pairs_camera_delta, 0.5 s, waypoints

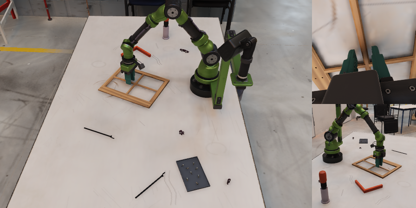R -142 -132 1613, 0 72 69, 45 -61 64, 30. Camera 1043, -1 -72 -69

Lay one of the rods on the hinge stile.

position x=+0 y=-18 z=-17 rotation rx=+0.0 ry=+0.0 rz=-0.1
